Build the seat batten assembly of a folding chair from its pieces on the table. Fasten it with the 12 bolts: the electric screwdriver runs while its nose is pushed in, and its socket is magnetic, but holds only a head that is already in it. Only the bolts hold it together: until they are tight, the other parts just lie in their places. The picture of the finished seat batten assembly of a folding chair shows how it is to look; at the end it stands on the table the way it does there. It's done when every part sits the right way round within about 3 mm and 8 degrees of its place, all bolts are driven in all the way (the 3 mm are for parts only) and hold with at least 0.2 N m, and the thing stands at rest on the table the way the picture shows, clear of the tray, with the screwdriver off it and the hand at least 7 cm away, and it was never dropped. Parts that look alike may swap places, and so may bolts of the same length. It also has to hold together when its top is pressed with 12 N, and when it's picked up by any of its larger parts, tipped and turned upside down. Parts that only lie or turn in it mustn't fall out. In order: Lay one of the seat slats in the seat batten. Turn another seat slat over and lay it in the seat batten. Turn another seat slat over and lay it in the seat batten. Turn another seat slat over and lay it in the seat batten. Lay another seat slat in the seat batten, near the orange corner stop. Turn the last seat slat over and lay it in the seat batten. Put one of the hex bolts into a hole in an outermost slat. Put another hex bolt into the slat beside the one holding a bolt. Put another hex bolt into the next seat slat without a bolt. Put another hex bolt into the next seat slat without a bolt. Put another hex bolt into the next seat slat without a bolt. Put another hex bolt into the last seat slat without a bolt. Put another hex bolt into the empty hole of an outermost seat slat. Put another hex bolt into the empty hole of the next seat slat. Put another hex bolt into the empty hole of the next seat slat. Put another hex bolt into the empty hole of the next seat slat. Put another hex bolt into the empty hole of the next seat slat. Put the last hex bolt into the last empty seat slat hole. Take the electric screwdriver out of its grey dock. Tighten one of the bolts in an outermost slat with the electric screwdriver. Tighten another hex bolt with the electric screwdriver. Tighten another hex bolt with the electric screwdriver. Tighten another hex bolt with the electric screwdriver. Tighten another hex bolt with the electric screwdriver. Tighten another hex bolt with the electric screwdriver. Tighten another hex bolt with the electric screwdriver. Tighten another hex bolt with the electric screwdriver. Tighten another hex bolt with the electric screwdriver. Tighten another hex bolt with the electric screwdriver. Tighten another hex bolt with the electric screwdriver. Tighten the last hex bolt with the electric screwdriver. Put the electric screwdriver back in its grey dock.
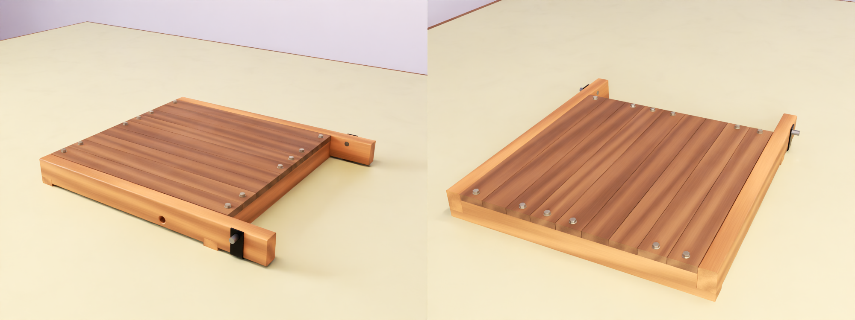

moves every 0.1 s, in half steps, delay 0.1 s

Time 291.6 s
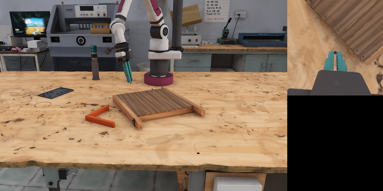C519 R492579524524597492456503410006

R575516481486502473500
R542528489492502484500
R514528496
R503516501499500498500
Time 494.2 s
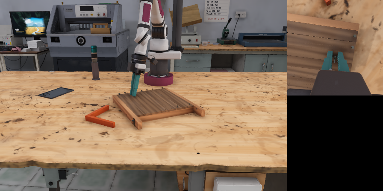C519 R492588503482598492457500590012

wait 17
R500500500
R500492500502500499500
R500486500502500496500
R500488500505500490500
R499492498509500483500
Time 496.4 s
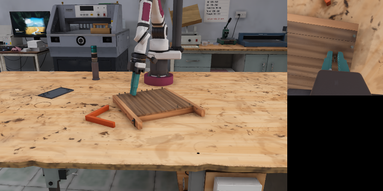C519 R492587503483598493457499590012

R500496500512498477500
R501498502513498471500
R502498499515500467500
R502498499515500467500
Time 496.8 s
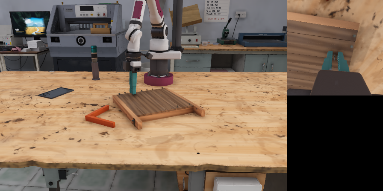C519 R492586503499600500456499590012

R502498499515498467500
R500498500515498467500
R500496500515500467500
R501498502516500469500
